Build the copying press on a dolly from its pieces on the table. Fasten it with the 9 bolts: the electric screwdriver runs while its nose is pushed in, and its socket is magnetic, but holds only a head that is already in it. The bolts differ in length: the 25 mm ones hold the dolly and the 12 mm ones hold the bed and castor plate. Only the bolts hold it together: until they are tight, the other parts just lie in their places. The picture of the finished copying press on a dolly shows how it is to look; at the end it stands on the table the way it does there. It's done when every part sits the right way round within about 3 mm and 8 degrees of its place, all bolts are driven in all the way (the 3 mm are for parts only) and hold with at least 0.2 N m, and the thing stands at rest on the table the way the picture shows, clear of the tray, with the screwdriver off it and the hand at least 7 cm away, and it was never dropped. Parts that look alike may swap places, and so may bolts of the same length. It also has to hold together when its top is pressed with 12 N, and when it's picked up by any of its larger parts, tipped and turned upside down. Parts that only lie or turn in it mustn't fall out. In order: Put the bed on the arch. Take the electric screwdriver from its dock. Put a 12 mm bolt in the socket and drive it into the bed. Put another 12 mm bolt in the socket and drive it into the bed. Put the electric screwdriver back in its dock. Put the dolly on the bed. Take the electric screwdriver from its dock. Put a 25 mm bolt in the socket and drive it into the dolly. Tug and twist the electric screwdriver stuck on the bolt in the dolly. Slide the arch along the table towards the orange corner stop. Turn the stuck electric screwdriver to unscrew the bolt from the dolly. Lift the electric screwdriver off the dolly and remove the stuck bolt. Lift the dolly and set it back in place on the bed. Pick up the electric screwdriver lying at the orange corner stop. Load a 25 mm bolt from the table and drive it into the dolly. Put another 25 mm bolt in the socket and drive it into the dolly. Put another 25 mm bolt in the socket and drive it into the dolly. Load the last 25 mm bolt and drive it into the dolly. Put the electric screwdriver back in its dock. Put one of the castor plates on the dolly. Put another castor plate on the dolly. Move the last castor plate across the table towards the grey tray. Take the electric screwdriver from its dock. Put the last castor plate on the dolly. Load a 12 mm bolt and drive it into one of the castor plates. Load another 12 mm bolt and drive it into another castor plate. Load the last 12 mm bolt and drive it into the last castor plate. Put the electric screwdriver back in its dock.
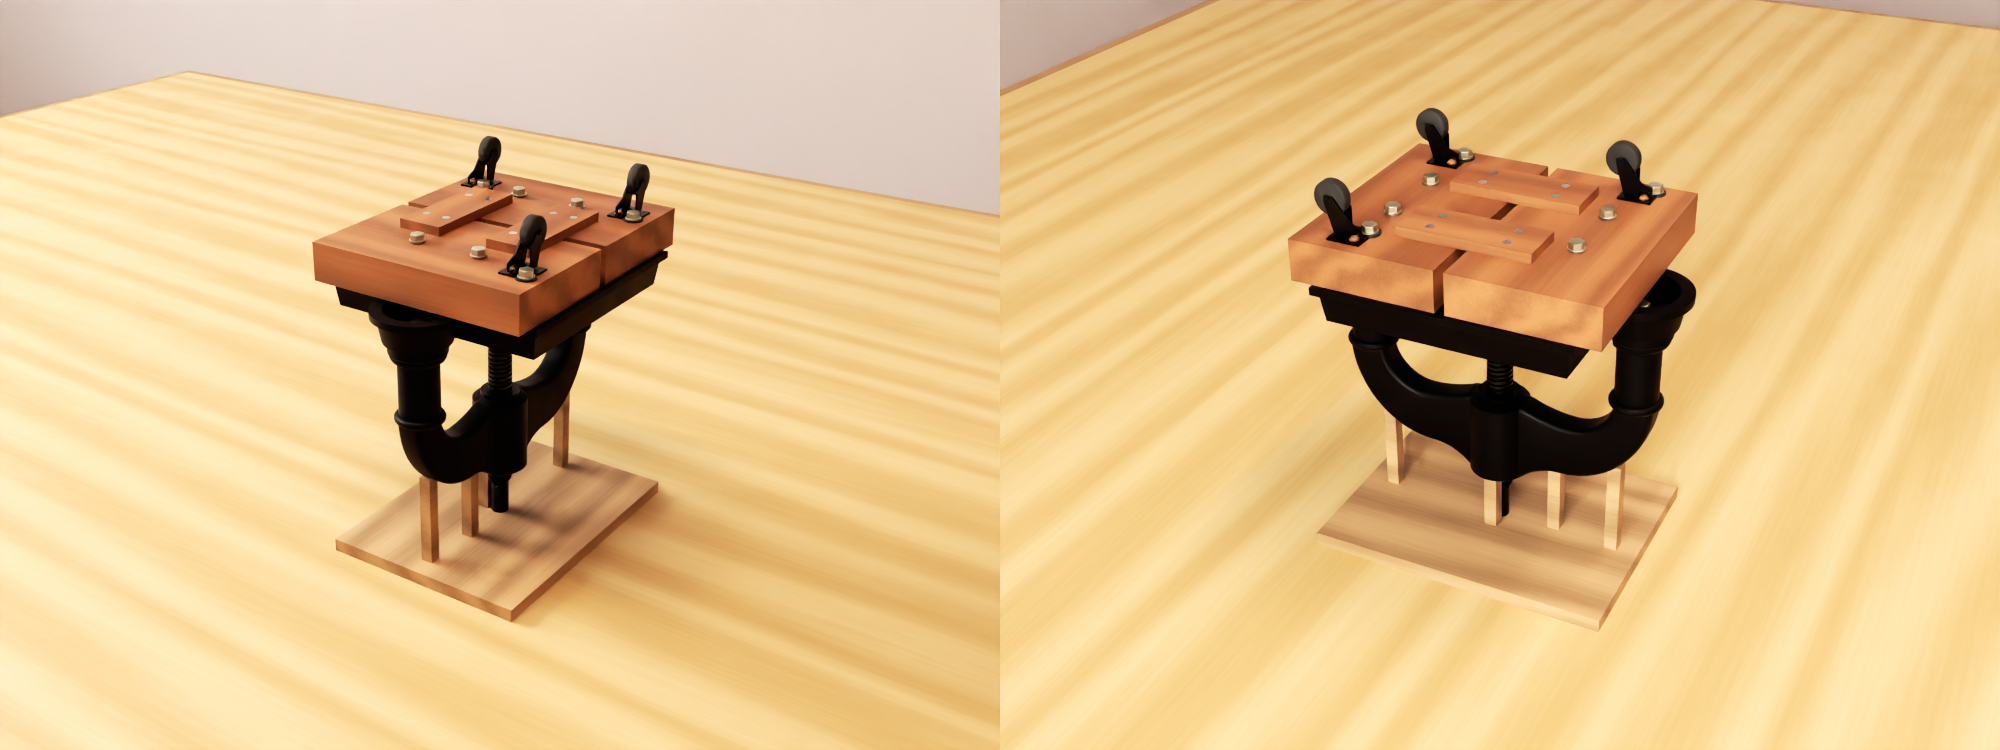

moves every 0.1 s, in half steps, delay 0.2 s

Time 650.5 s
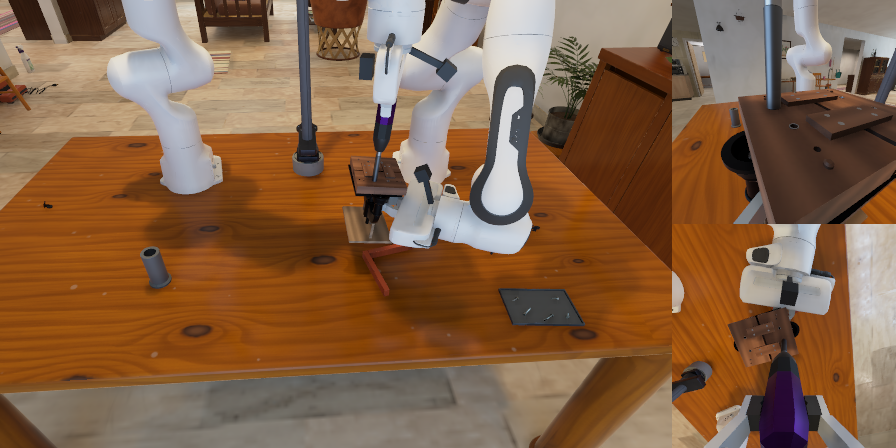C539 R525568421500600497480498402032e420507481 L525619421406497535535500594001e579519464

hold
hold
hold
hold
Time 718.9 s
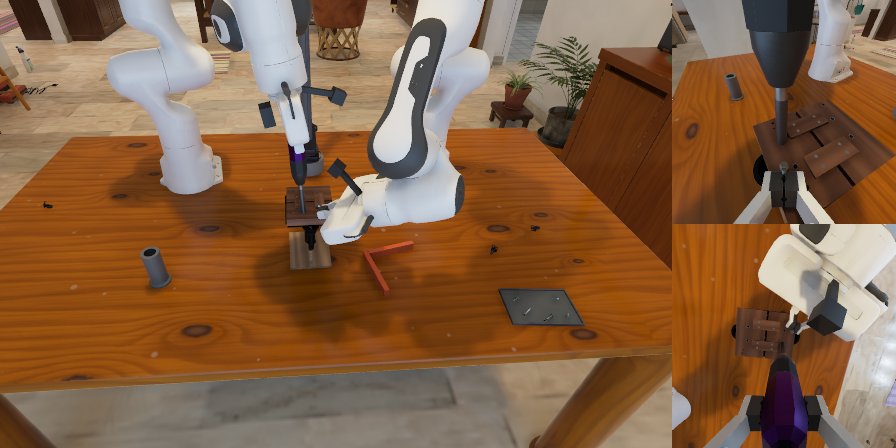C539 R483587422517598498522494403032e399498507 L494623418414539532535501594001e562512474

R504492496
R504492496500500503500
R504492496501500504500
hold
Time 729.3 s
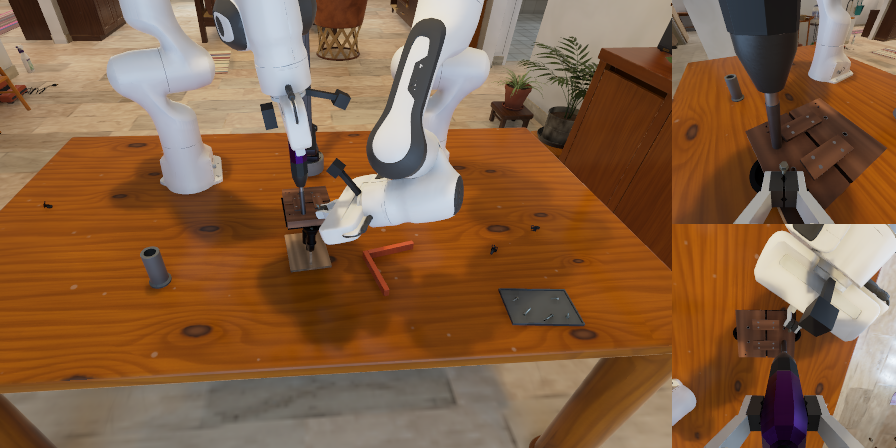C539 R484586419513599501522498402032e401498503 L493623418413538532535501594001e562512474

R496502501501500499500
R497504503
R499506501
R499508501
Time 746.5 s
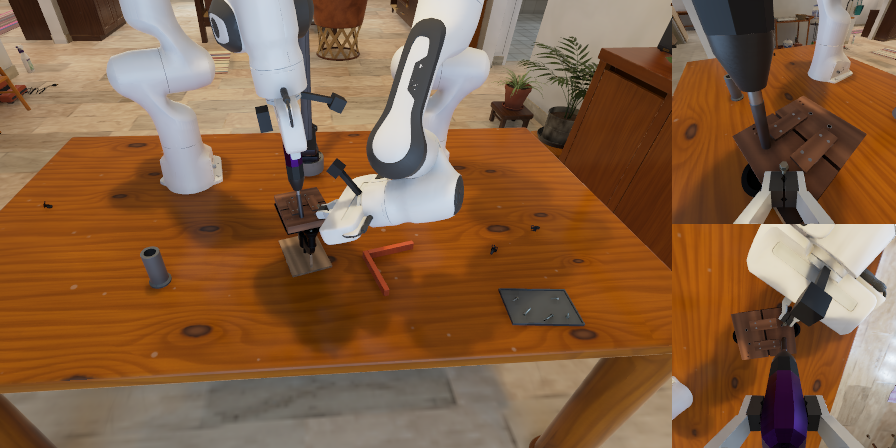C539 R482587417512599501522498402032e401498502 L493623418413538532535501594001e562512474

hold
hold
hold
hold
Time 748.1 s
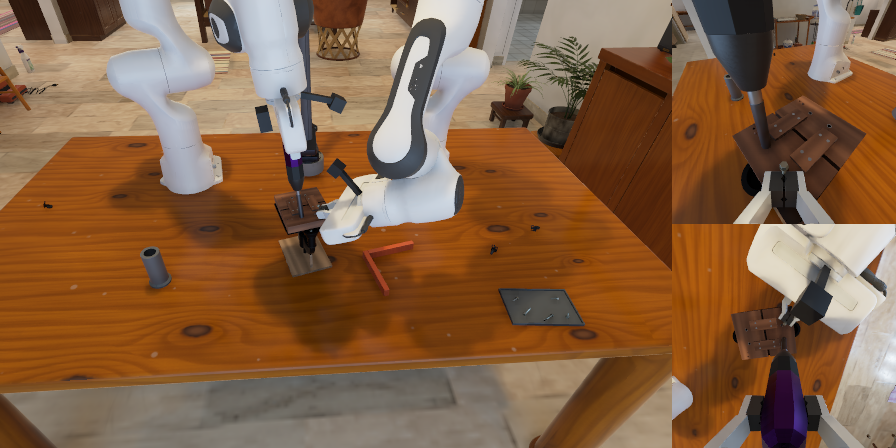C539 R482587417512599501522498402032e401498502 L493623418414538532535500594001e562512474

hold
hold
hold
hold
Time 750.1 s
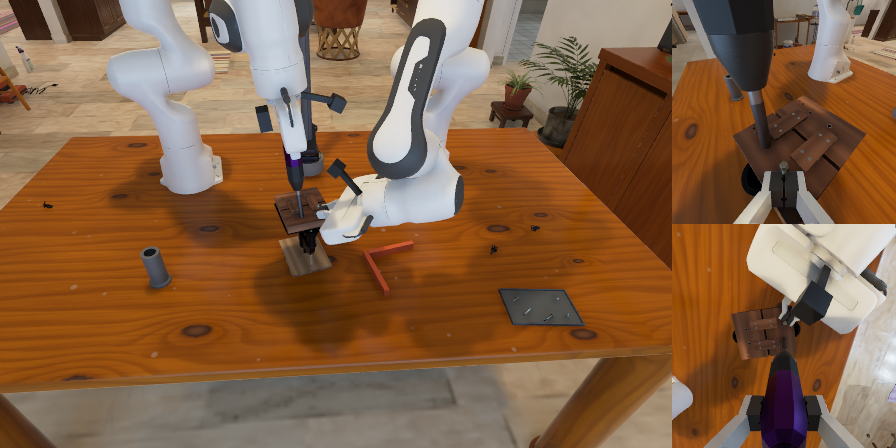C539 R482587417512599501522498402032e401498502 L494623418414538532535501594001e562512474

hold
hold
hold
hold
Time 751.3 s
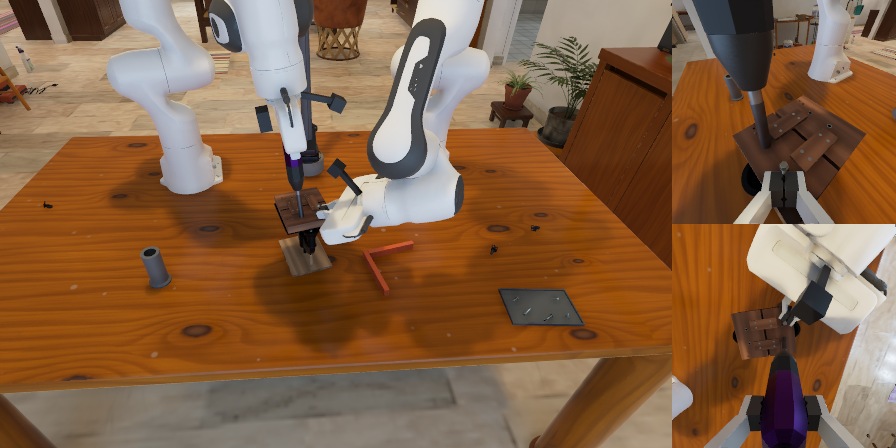C539 R482587417512599501522498402032e401498502 L494623418414538532535500594001e562512474

hold
hold
hold
hold
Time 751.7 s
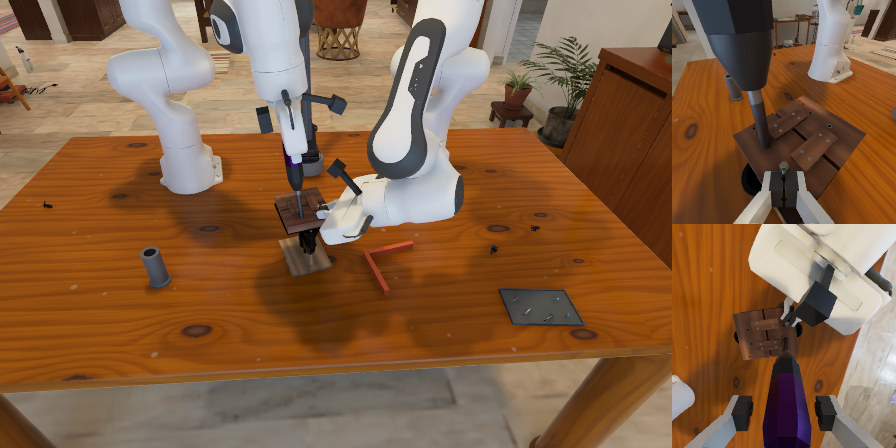C539 R482587417511599502522500402052e401498502 L493623418414538532535501594001e562512474

hold
hold
hold
hold
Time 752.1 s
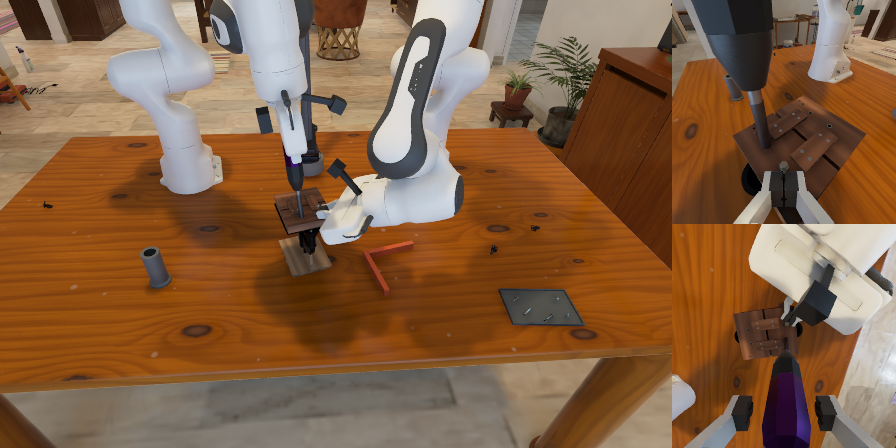C539 R482587417511599503522500402052e401498501 L493623418413538532535501594001e562512474

R499500499497500503500
R497498497497500506500
R499498496497500506500
R499500496497502506500
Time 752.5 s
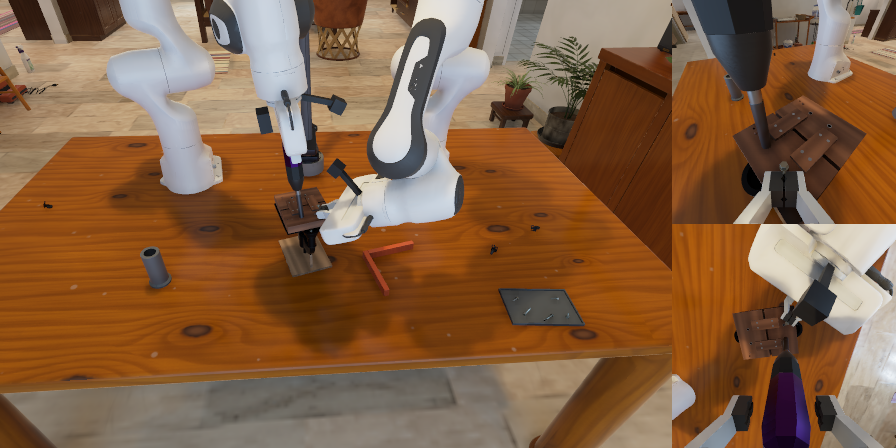C539 R482587417510599502522499402052e401498501 L493623418414538532535501594001e562512474

R500502497499506504500
R500500500501512501500
R500500500503522500500
R501500499503530500500
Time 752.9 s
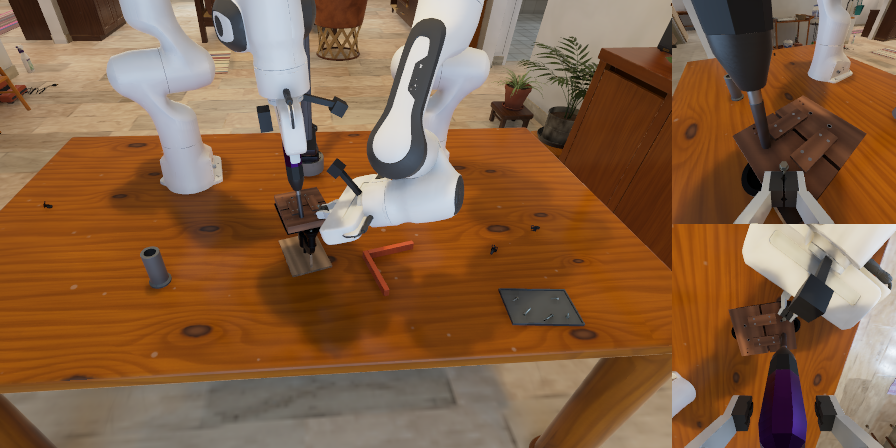C539 R481587416506600500520499402052e402498501 L493623418414538532535501594001e562512474

R501500499503534500500
R501500501503536500500
R500500500500536500500
R500502500501534501500
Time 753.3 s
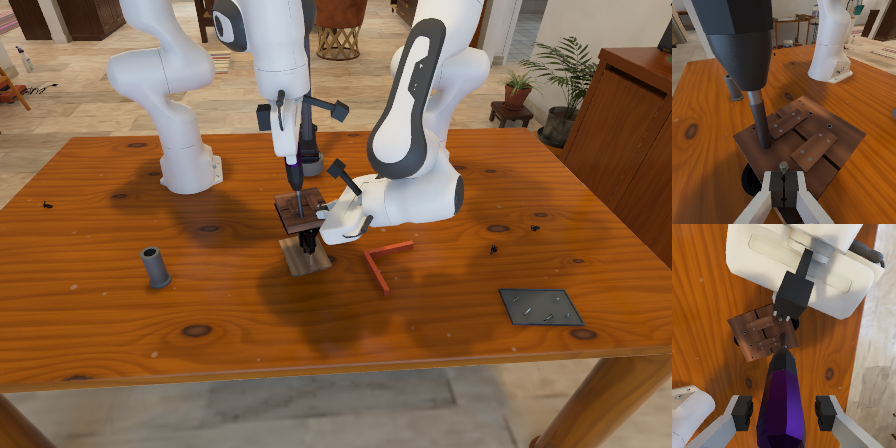C539 R481587416506600501496501400052e402498501 L493623418414538532535501594001e562512474

R500500500503534500500
R500500500503536500500
R499500499503536500500
R500500500503536500500
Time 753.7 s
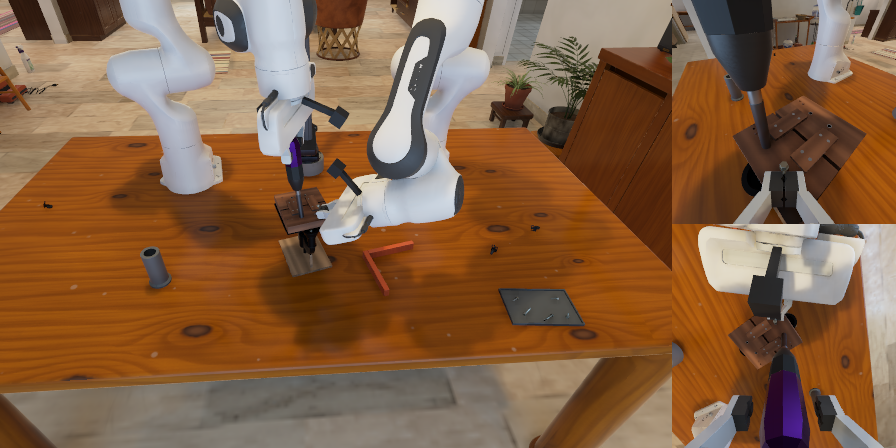C539 R482587416506600500472502404052e402498501 L493623418413538532535501594001e562512474

R500500500503534500500
R500500500503534500500
R500500500503536500500
R500500500501536499500
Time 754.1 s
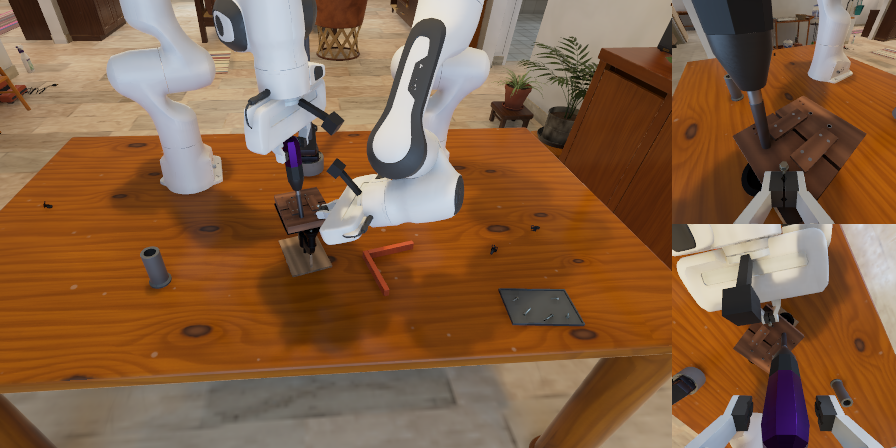C539 R481587416506600500447504415052e402498501 L493623418414538532535501594001e562512474

R500500500501534499500
R500500500503534500500
R500502500503536500500
R499502499503536500500
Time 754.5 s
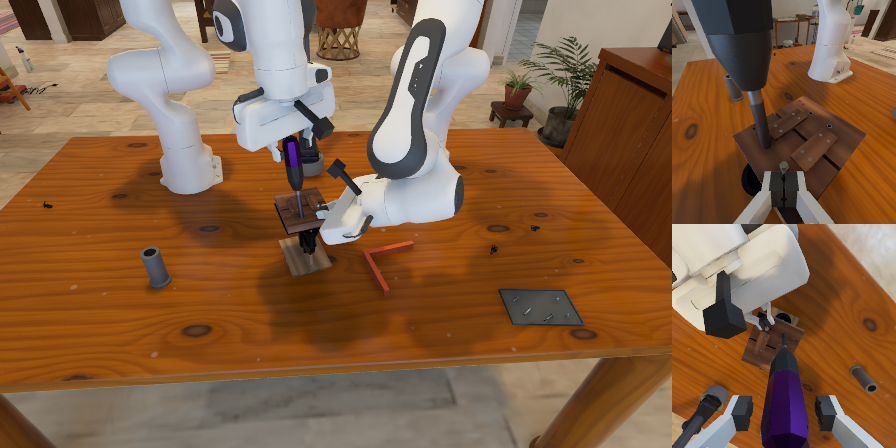C539 R481587416507600500426505433052e402498501 L493623418413538532535501594001e562512474

R500500500503534500500
R501500501503534500500
R500500500501534501500
R500500500501530501500
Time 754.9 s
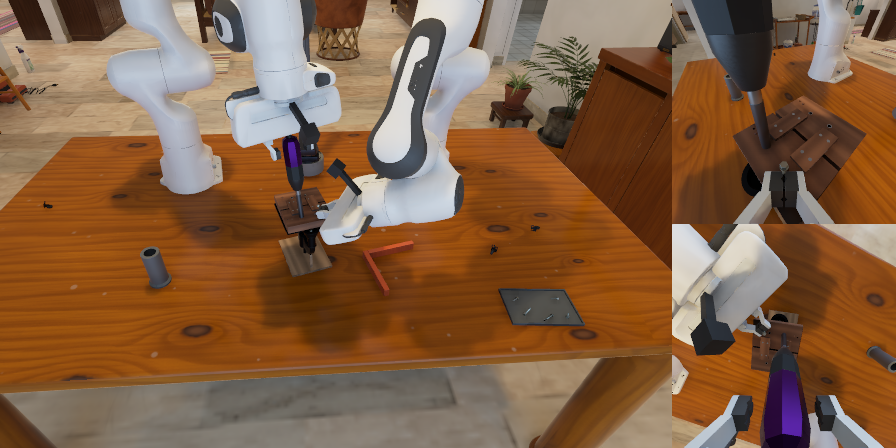C539 R481587416507600500411506456052e402498501 L493623418414538532535501594001e562512474

R500500500503522500500
R500502500501512499500
R501502499500504500500
hold
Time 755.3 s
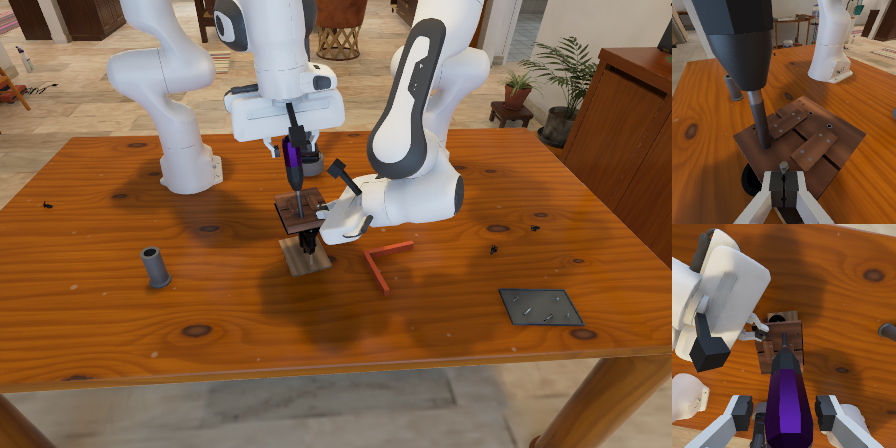C539 R482587416506600500403506477052e402498501 L493623418414538532535501594001e562512474

R500500500
hold
hold
hold
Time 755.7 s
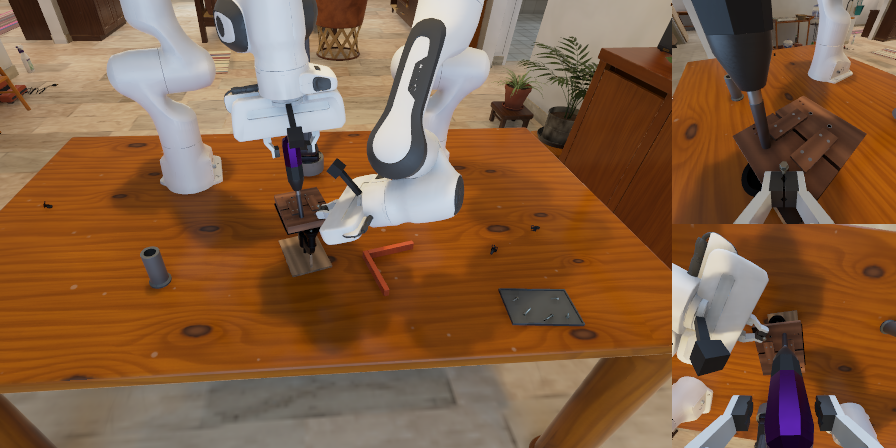C539 R482587416506600500402506479052e403498501 L493623418413538532535501594001e562512474

hold
hold
hold
hold
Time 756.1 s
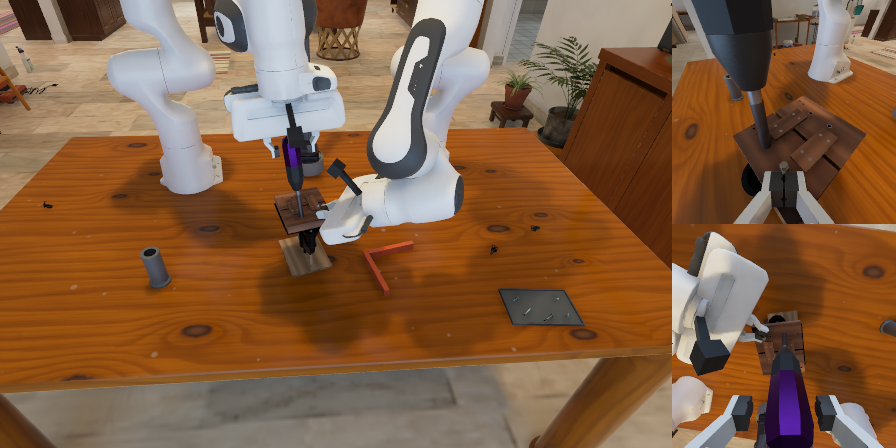C539 R482587416506600500403506479052e403498501 L493623418414538532535501594001e562512474

hold
hold
hold
hold
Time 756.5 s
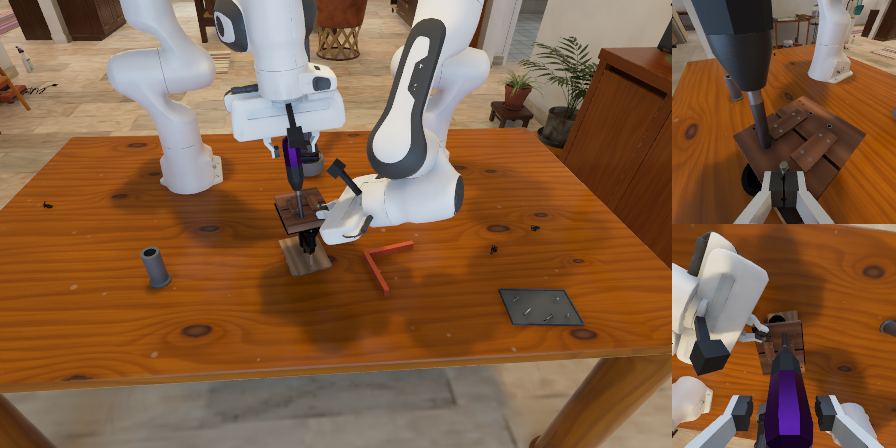C539 R482587416506600500403506479052e403498501 L493623418413538532535501594001e562512474

hold
hold
hold
hold
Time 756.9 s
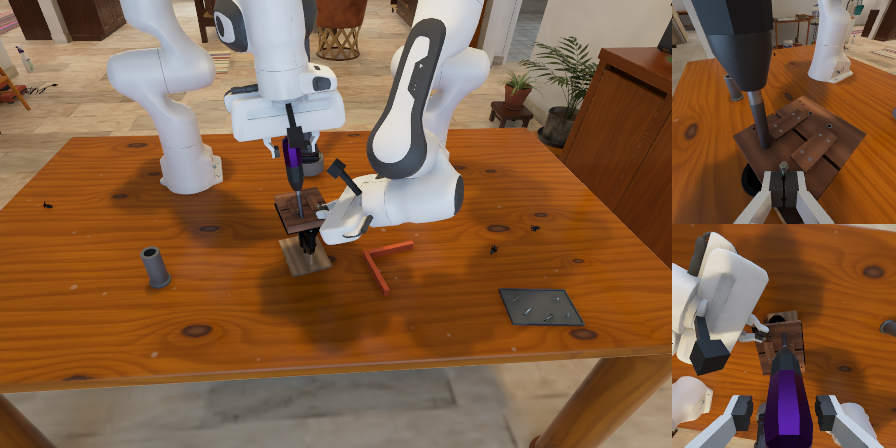C539 R482587416506600500403506479052e403498501 L493623418414538532535501594001e562512474

R499500499500502500500
R497500500500504500500
R497500500500506497500
R499500501500506497500
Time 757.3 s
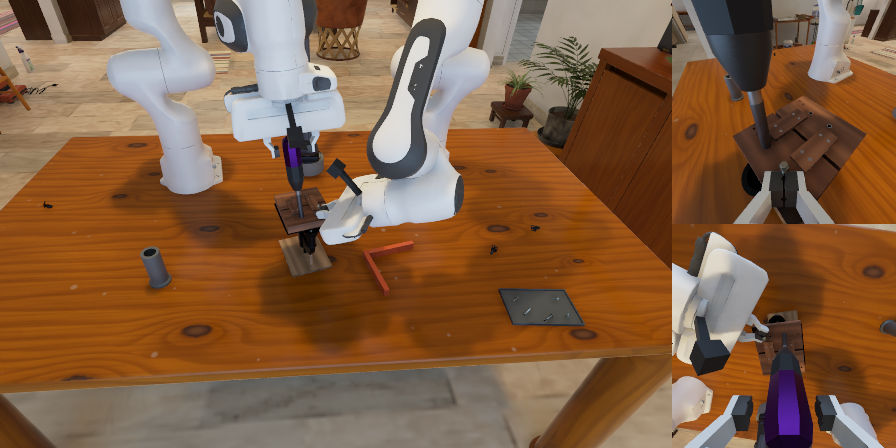C539 R481587416506600500402506480052e402498501 L493623418413538532535501594001e562512474

R497500500501506499500
hold
R499502499500502500500
R500502500500500500491
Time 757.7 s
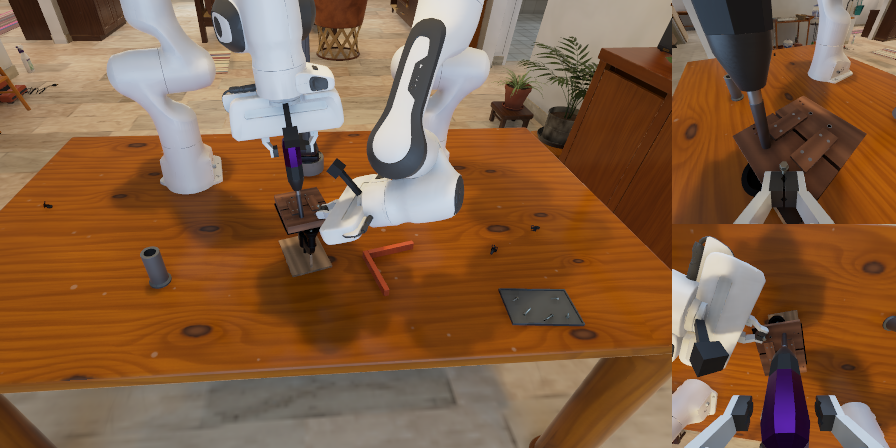C539 R481587416508600500402507483052e402498502 L493623418414538532535501594001e562512474

R500500500500500500500
hold
R500500500500500500491
hold
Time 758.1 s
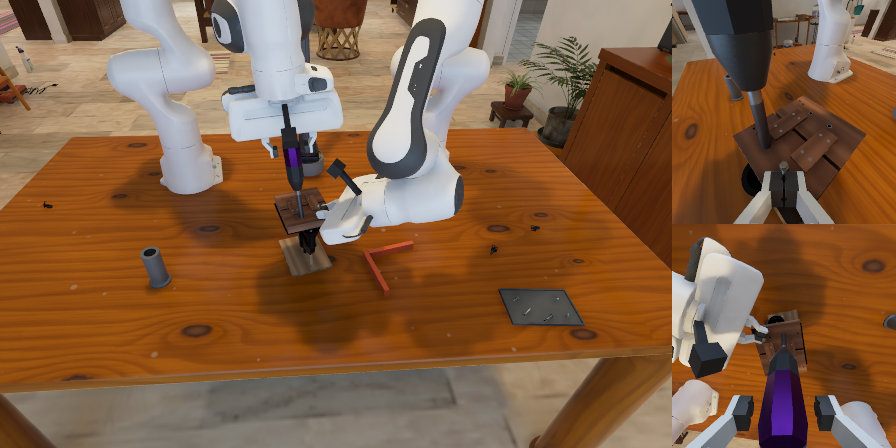C539 R481587416508600500402508484043e402498502 L493623418414538532535501594001e562512474

R500500500500500500491
R500500500
hold
hold
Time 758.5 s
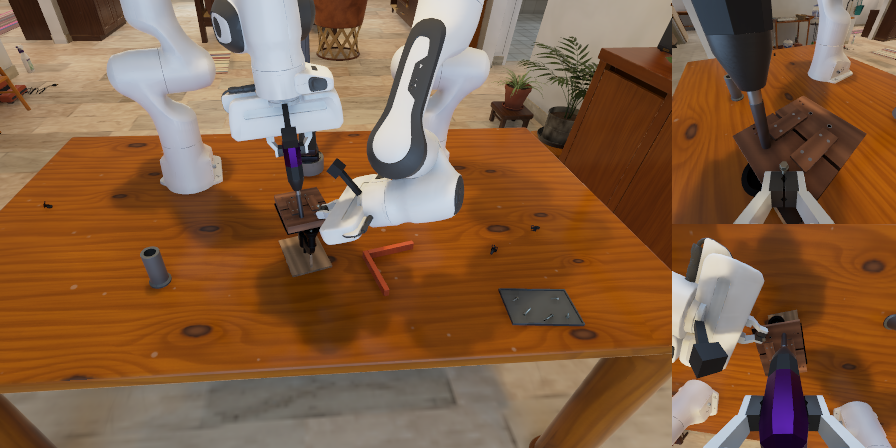C539 R481587416508600500402508484033e402498502 L493623418413538532535501594001e562512474

R500500500500500500491
hold
hold
hold
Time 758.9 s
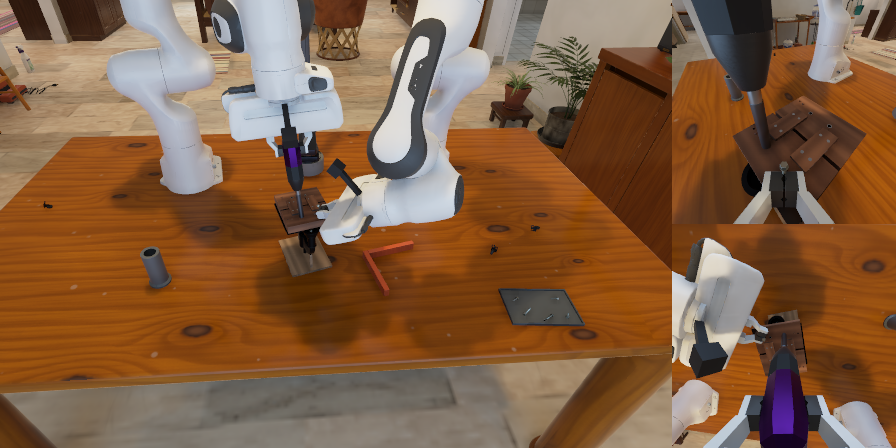C539 R481587416508600500402508484033e402498502 L493623418414538532535501594001e562512474

hold
hold
hold
hold
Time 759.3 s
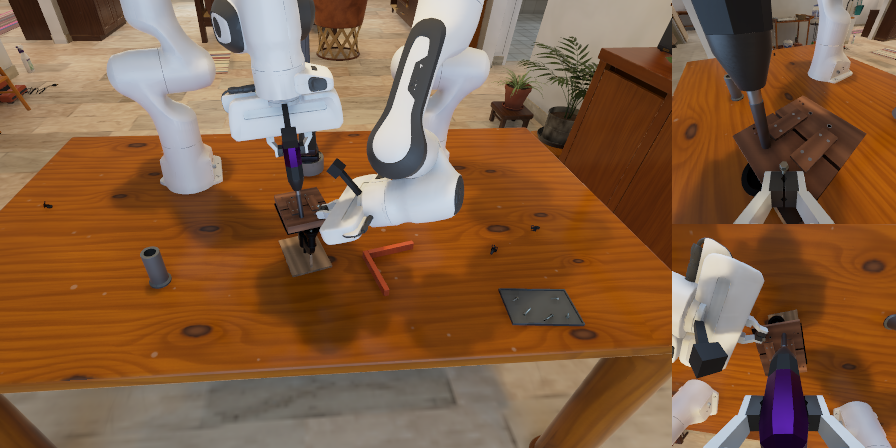C539 R481587416508600500402508484033e402498502 L493623418414539532535501594001e562512474

hold
hold
hold
hold
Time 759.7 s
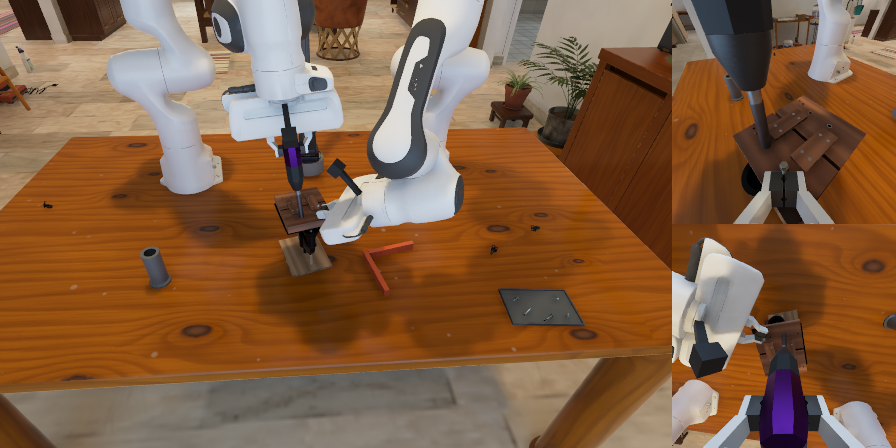C539 R481587416508600500402507484033e402498502 L493623418414538532535501594001e562512474

hold
hold
hold
hold
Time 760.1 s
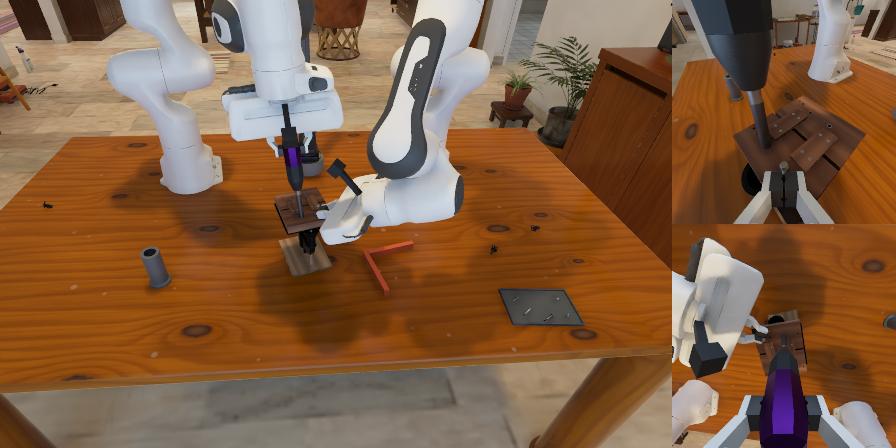C539 R481587416508600500402508484033e402498502 L493623418414538532535501594001e562512474

hold
hold
hold
hold
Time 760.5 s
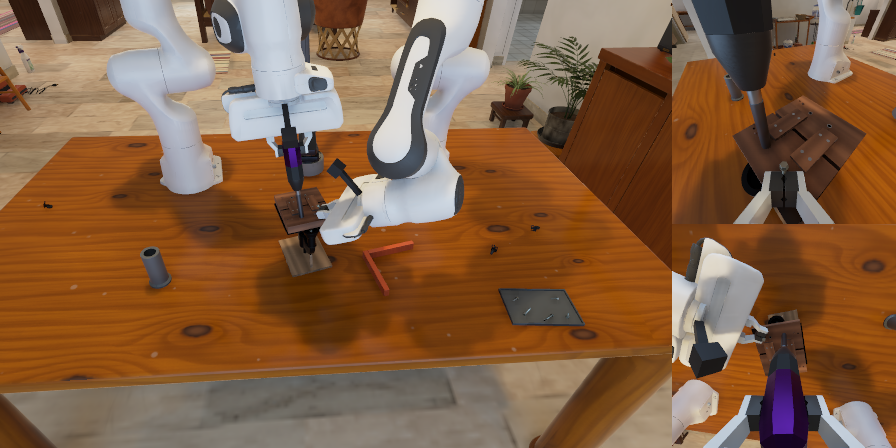C539 R481587416508600500402508484033e402498502 L493623418414538532535501594001e562512474

hold
hold
hold
hold
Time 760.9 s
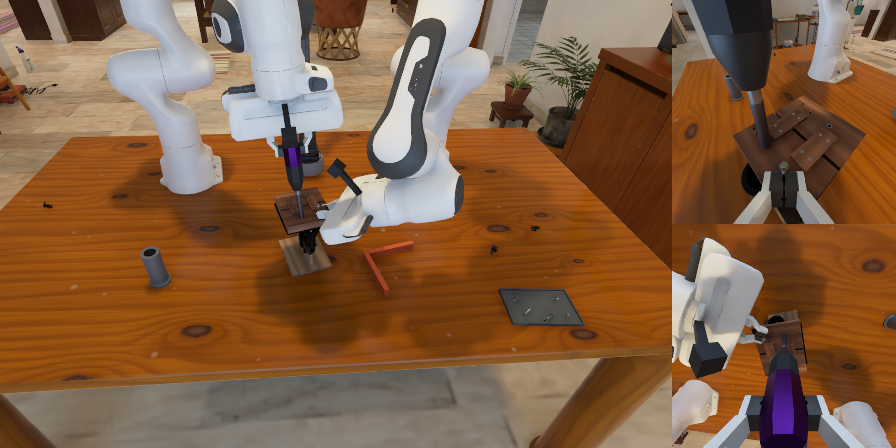C539 R481587416508600500402508484032e402498502 L494623418414538532535501594001e562512474

hold
hold
hold
hold
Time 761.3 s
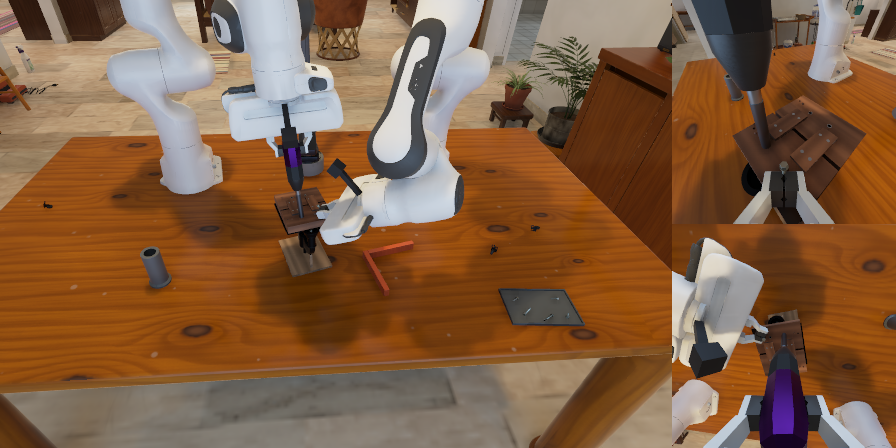C539 R481587416508600500402508484032e402498502 L494623418414539532535501594001e562512474

hold
hold
hold
hold
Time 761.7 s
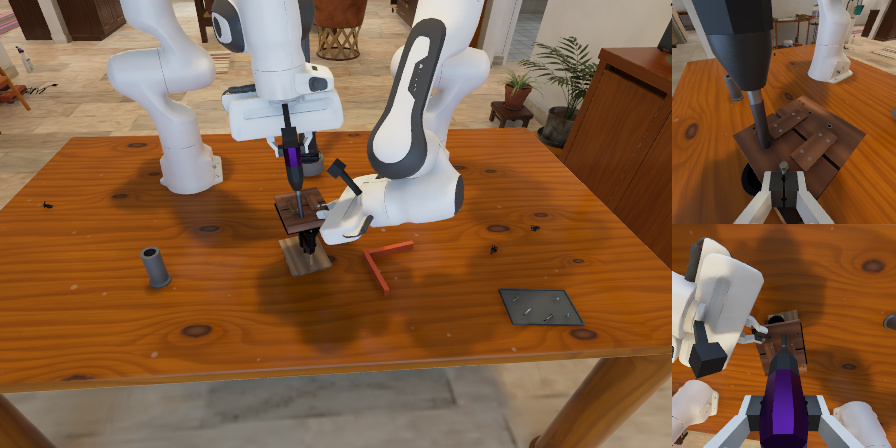C539 R481587416508600500402508484032e402498502 L494623418414538532535501594001e562512474

hold
hold
hold
hold
